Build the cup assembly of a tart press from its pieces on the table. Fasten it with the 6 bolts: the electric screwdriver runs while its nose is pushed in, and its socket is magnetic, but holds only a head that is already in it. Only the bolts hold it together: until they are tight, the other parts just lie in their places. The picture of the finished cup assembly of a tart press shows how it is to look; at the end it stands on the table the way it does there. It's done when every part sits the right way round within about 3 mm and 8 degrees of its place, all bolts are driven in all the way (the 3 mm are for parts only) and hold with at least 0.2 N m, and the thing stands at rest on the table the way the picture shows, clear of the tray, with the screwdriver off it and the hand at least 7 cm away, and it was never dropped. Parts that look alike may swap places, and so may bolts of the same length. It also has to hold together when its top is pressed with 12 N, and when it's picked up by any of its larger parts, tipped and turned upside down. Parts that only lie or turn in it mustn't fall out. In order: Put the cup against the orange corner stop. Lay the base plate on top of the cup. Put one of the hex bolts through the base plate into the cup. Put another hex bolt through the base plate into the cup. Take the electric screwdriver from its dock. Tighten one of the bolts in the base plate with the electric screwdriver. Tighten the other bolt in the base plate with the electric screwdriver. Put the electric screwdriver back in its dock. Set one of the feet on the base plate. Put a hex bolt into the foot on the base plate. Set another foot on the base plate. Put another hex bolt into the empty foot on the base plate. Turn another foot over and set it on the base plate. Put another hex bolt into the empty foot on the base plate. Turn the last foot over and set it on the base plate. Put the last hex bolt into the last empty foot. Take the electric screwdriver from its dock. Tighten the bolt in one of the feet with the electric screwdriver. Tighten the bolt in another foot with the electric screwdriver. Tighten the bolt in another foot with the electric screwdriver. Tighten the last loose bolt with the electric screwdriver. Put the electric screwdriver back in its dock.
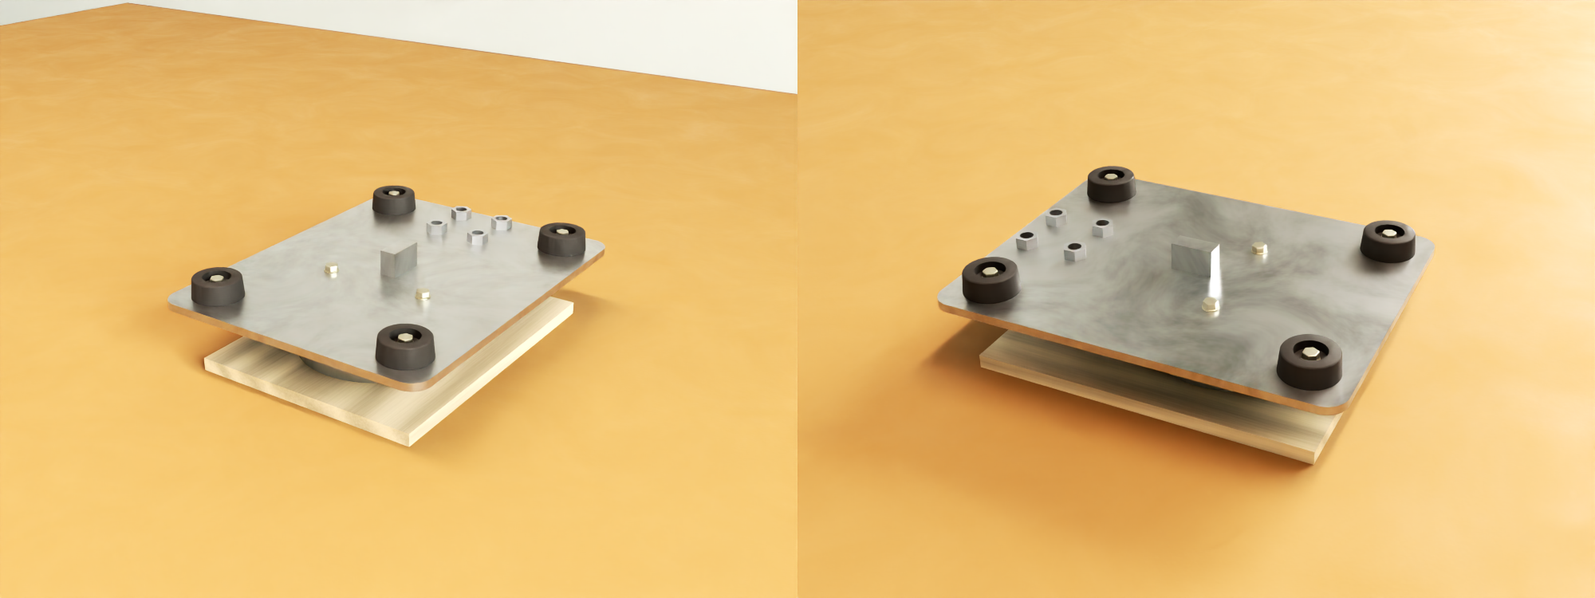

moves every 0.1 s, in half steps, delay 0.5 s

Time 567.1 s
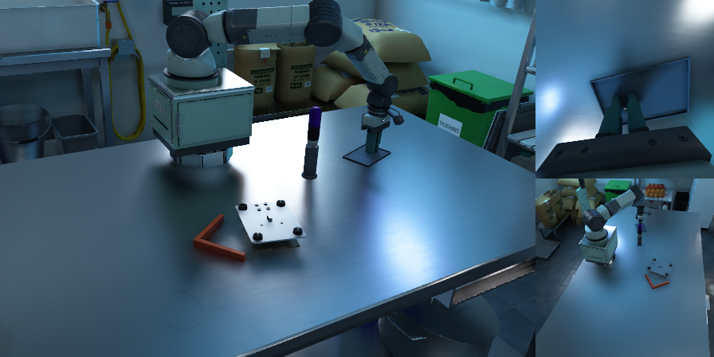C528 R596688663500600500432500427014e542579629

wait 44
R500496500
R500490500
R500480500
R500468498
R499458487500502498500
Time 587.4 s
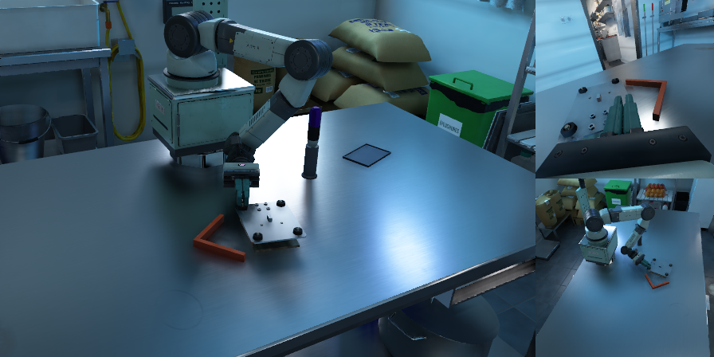C528 R495675547509517402400500491006e532596594

R500498500
hold
hold
R500500500500500500515
R500500500500500500512
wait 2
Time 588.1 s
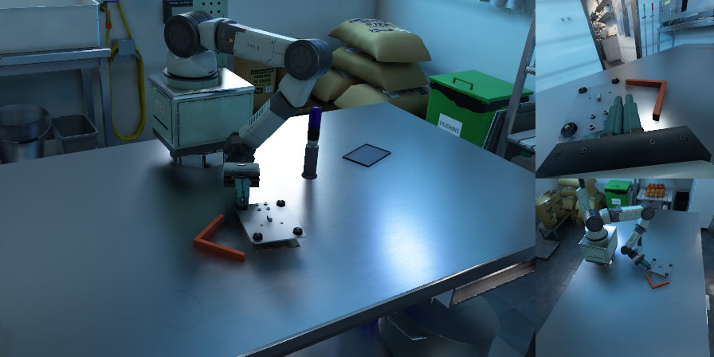C528 R495674547509517402400500491006e532595594

hold
hold
hold
hold
hold
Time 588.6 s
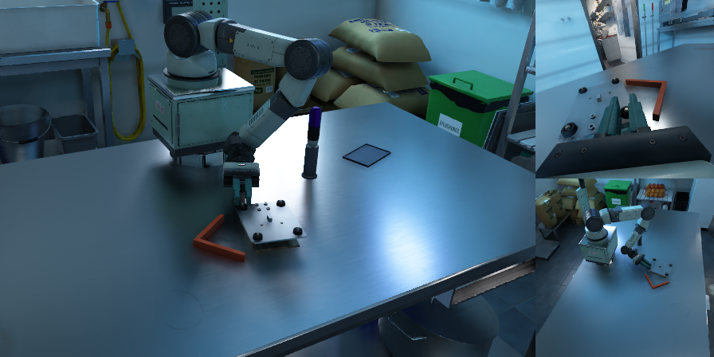C528 R495674547509517402400500491018e532595594

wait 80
R500496500
R500490500
R500480500
R500468500
R504464501
R515468505504502501500
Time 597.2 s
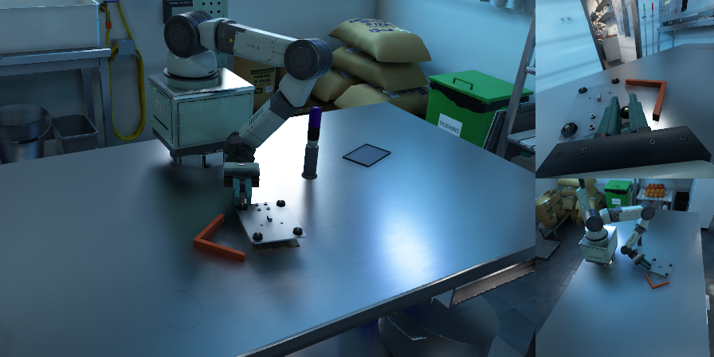C528 R495674547509517402400500491018e532595594

R532470513508504502500
R550468523514506501500
R567462530522508501500
R572460537528508502500
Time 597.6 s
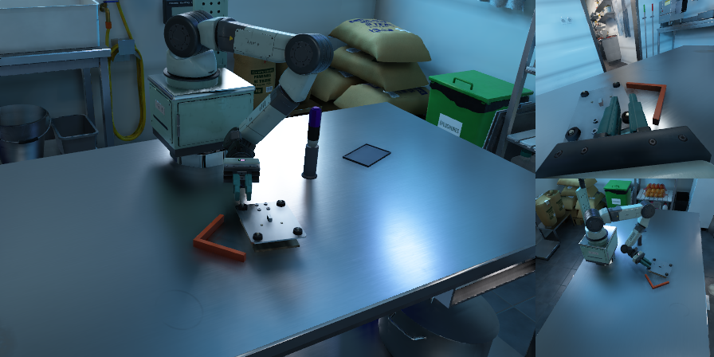C528 R495670547509517402400500491018e532591594

R571460541533508501540
R568460547536508501540
R560464547537508499540
R552468545537508499536
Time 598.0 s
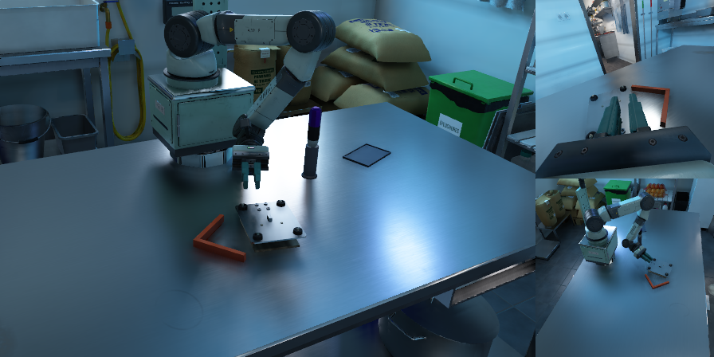C528 R501663550506523403400500494018e532575598

R548468547537508499500
R543470548537508499500
R539472549535508499500
R537472550535508497500
